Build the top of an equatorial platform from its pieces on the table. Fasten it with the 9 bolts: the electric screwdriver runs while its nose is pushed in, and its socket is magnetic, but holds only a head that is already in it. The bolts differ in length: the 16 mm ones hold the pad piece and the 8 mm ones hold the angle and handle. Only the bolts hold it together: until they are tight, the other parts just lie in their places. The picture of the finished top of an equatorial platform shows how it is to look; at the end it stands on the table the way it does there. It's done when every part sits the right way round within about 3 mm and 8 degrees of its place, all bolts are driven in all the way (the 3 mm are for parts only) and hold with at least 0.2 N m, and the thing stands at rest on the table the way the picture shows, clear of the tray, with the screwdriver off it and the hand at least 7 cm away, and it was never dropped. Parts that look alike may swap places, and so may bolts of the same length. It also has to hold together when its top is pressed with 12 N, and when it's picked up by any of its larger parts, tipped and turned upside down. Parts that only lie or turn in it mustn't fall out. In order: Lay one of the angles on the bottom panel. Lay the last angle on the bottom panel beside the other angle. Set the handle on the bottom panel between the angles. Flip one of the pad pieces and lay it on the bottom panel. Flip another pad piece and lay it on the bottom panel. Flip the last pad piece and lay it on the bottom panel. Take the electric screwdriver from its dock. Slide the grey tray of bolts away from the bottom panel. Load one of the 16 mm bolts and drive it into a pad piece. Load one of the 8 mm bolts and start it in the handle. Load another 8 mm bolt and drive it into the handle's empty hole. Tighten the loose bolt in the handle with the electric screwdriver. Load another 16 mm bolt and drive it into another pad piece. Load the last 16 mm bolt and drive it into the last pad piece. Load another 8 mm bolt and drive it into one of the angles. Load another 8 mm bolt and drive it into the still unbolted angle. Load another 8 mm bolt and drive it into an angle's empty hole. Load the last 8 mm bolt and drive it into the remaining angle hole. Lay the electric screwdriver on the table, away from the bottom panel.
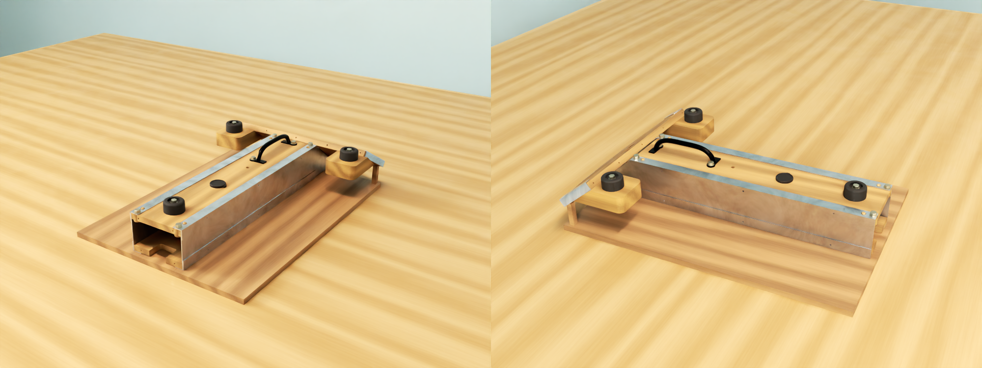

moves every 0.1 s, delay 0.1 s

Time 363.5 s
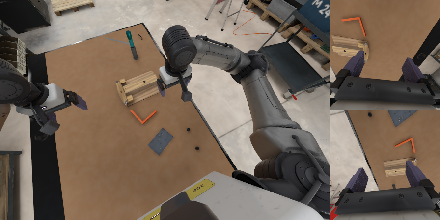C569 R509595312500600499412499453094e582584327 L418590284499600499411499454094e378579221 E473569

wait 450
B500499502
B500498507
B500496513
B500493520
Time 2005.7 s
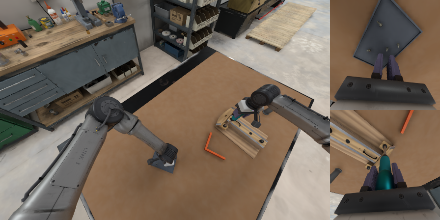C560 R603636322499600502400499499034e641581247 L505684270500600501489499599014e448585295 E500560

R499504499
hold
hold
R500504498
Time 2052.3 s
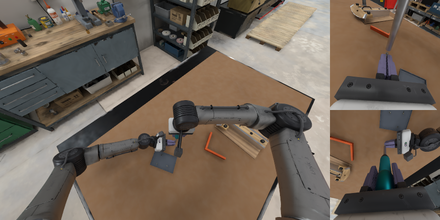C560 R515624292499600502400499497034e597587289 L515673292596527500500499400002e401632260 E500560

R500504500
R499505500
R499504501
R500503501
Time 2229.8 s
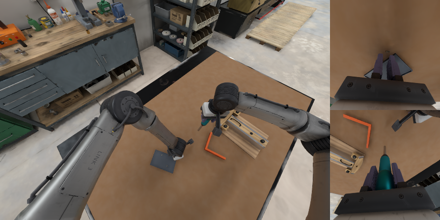C560 R551623310499600502400499497034e625583272 L516686280500600499531499405014e467576294 E500560

L512505502500507500500e494519500
L512508503500507500500
L510508502500507500500e500516498
L508506502500505499500
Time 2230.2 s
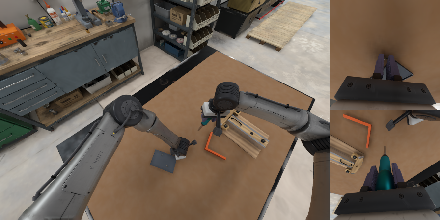C560 R551622310499600502400499497034e625583272 L521688281500600499521499402011e466582294 E500560

L503506502e495513499
L501505501e493512499
L500503499500500500500e494510499
hold
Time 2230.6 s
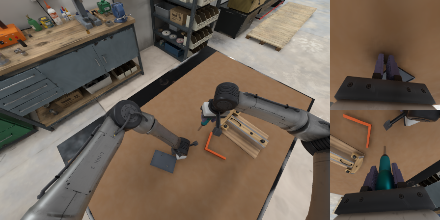C560 R551622310499600502400499497034e625583272 L522691281500600499518499402011e464588293 E500560

hold
L500500501
hold
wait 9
Le496504501
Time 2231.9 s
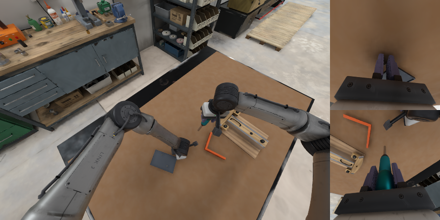C560 R551620308499600502400499499034e625581269 L522689280500600499516499401011e464587292 E500560

L500499501
Le495504500
hold
hold
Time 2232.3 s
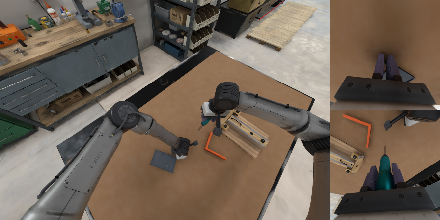C560 R551622310499600502400499497034e625583272 L522691282500600499518499402011e462590293 E500560

hold
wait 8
L500500500500500500497
L500500500500500500507
hold
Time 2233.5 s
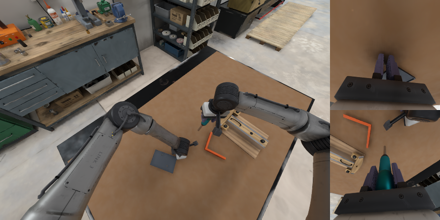C560 R551622310499600502400499497034e625583272 L522691282500600499518499402011e462591293 E500560

L500500500500500500507
L500500500500500500497
L500500500500500500497
hold
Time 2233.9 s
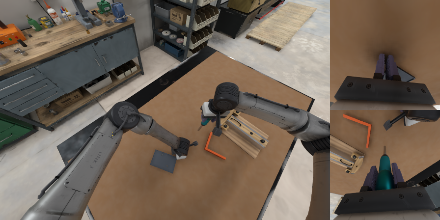C560 R551622310499600502400499497034e625583272 L522691281500600499518499402008e462591293 E500560

hold
hold
hold
hold
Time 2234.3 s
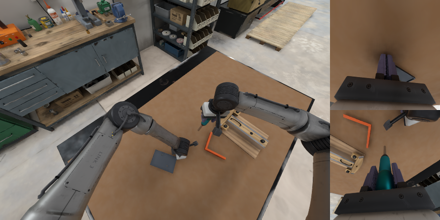C560 R551623310499600502400499497034e625583272 L522691281500600499518499402003e462591293 E500560

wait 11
L500499501
L500498501
L500496500e494502501
L499493501500503500500e491503501
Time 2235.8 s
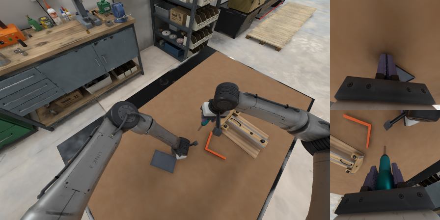C560 R551623310499600502400499497034e625583272 L522690282500600499518499402003e462591293 E500560

L499491502500507500500e491501501
L499491502500512500500e491501501
L499493502500517500500e490504501
L498495503500521500500
